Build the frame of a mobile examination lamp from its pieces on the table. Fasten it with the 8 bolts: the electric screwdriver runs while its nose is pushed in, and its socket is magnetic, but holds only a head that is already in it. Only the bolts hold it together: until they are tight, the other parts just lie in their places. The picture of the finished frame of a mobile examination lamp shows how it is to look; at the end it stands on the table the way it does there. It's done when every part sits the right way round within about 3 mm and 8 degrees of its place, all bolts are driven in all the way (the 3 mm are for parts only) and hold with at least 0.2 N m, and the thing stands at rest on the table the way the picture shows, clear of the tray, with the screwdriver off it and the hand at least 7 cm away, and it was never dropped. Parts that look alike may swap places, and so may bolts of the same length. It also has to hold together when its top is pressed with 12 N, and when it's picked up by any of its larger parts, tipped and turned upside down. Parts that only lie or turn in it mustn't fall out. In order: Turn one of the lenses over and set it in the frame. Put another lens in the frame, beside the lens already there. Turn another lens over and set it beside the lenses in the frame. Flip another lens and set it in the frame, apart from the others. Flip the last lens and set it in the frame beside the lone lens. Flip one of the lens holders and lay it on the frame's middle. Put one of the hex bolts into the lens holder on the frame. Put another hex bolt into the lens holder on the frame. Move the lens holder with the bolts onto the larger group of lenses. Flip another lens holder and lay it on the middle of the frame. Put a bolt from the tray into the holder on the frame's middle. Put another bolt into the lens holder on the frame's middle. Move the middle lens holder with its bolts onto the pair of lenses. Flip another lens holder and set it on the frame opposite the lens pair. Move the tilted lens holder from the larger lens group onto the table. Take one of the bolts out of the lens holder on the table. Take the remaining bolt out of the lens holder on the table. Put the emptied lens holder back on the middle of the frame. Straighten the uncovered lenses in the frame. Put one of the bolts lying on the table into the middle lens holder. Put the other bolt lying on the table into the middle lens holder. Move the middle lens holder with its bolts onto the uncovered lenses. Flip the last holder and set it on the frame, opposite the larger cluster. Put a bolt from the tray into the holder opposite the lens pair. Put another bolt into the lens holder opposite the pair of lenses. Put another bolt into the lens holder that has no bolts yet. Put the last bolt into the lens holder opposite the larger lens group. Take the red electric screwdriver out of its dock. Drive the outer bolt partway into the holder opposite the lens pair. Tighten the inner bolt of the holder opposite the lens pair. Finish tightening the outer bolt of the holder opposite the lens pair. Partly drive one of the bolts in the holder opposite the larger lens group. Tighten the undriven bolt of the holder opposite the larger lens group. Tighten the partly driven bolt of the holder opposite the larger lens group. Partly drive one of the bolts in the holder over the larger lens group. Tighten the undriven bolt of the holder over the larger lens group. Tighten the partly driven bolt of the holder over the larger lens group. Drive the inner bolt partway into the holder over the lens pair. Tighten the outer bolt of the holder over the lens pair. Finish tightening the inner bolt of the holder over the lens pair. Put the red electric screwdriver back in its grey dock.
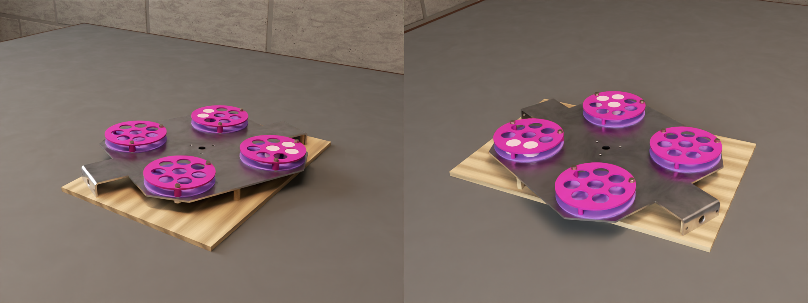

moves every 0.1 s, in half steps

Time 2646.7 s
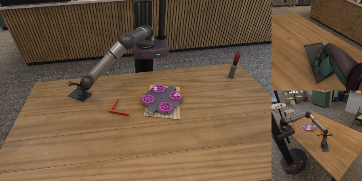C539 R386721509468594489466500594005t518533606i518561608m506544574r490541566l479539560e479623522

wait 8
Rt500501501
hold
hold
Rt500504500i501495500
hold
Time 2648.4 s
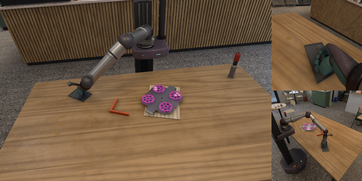C539 R386721509468594489466500594000t518538606i519553608m506544574r490541566l479539560e479623522

Rt499503500
Rt499504500
R501500502t500500499i500498499
Rt500500499m500500499r500500499l500500498
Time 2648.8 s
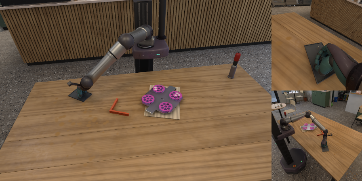C539 R386721509468594489466500594000t518539606i519552608m506544574r490541566l479539560e479623522

Ri501497498m500500497r500500497
Rt500501499l500500497
Rm500500498r500500498
Rm500500498
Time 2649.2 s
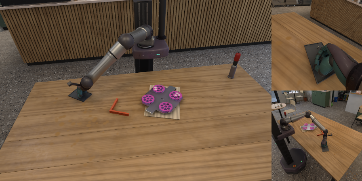C539 R386721509468594489466500594000t518539606i520552608m506544570r490540562l479539556e479623522

Rl500500499
Rr500501499
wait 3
R501496502
R501494502
R501490502t501502500
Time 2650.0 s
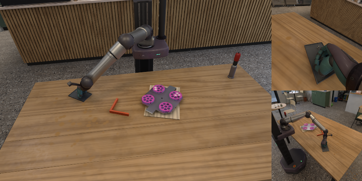C539 R386721509468594489466500594000t518539606i520552608m506544569r490541562l479540556e479623522

R501486502
R501484502
R501486502
hold
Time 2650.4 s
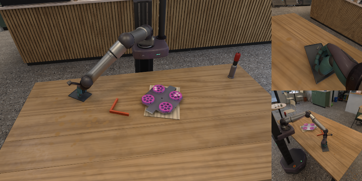C539 R386719509468594489466500594000t518539606i520552608m506544569r490541562l479540556e479622522

hold
hold
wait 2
Rt500502499
hold
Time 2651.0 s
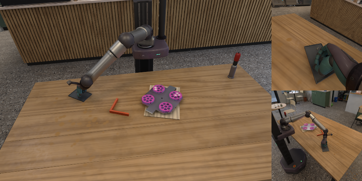C539 R386719509468594489466500594000t518539606i520552608m506544569r490541562l479540556e479621522

hold
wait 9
R501496502i500498499
R501492502t500501499
R506488501m500500501r500499501
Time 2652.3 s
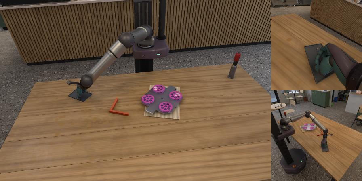C539 R386719509468594489466500594000t518539606i519552608m506544569r490541562l479540556e479621522

R514482499499502498500l500500501
R530478498499504496500
R552474497500508493500i500499500m500500501r500500501
R574472493502510489500t500501500l500500501e528458504
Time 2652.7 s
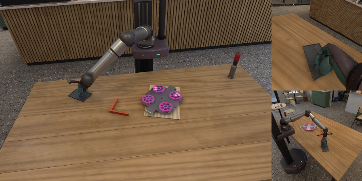C539 R389716508469595489467500595000t518539606i519552608m506544570r490540563l479540557e481618522

R596474492501514484500m500500501
R613476489503516480500i500499499m500500501
R626478490502518479500r500500501
R633482490504518478500m500500501
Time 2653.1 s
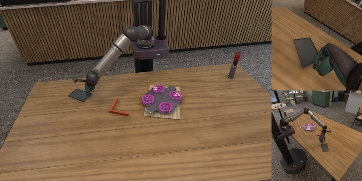C539 R406712507477597492475502597000t518539607i519552608m506543571r490541563l479540557e487611523

R636482490502518476500
R636484490502518476500
R636484493503518473500
R635484491503516473500
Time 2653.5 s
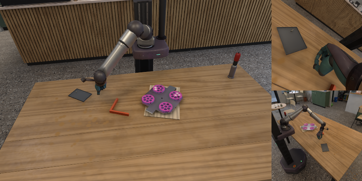C539 R427710505489599495485504599000t518539606i519552608m506543572r490541564l479540557e495604524

R635484491502516472500
R635484491502514472500
R635484491502514472500e521468515
R633484493503514470500
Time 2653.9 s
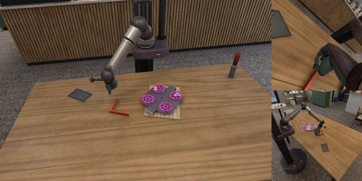C539 R446708503501600496493505600000t518539606i519552608m506543572r490541564l479540557e500599526

R635484491503514470500
R633484493503512470500
R635482491502512469500
R632482491502510469500
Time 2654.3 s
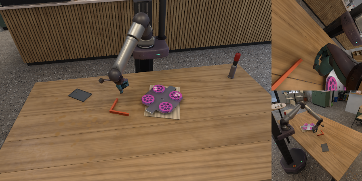C539 R470705501518598496501503600000t518539606i519552608m506543572r490541564l479540557e503595528

R632482491501510467500
R632484491501510467500
R632486491501510467500
R632486491500508466500
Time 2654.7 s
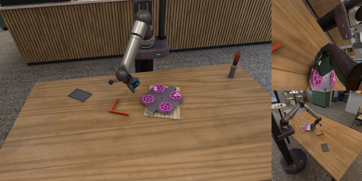C539 R492703499534594495507502600000t518539606i519552608m506543572r490541564l479540557e506592529

R629488493501506467500
R621488494499506468500
R610488495500504470500
R590490494500504476500
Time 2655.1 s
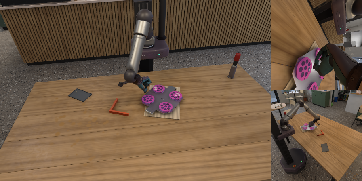C539 R512701498549587494511501599000t518539606i519552608m506543572r490541564l479540557e508591530

R565492497500502480500
R543494498e494502499
R523496501
hold
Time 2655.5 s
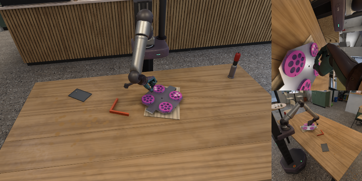C539 R521700497556582494512500599000t518539606i519552608m506543572r490541564l479540557e508591530

hold
hold
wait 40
R498500501499500496500
R498502501499502491500
